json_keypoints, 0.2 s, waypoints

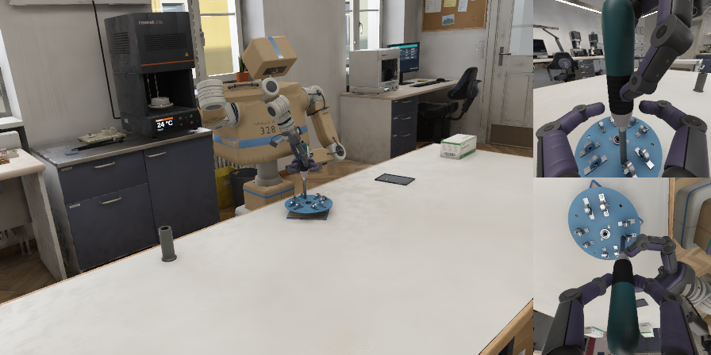R 387 -131 186, 13 35 -93, -94 35 0, 24, tips 0 -19 145, 0 21 146. L 394 -136 151, 74 -68 0, -68 -74 0, 44, tips 0 30 130, 0 -31 130. Base. Camera 1536 -1216 643, -75 59 -31, 63 77 -7
{"right": {"points": [371.8, -173.2, 297.2, 407.7, -138.5, 185.9, 366.4, -123.1, 186.1], "thumb": [0.0, -19.4, 145.4], "index": [0.0, 21.2, 145.5]}, "left": {"points": [305.6, -54.9, 151.1, 372.1, -159.9, 150.9, 415.7, -112.5, 150.7], "thumb": [0.0, 30.4, 130.1], "index": [0.0, -30.5, 130.2]}, "base": [0.0, 0.0, 0.000]}

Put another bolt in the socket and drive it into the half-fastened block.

{"right": {"points": [371.8, -172.9, 300.5, 401.1, -135.4, 189.3, 373.2, -125.0, 189.5], "thumb": [0.0, 8.0, 132.3], "index": [0.0, -18.9, 123.3]}, "left": {"points": [305.7, -54.5, 151.0, 372.3, -159.4, 150.7, 415.8, -112.1, 150.5], "thumb": [0.0, 30.3, 130.1], "index": [0.0, -30.3, 130.1]}, "base": [0.0, 0.0, -0.001]}
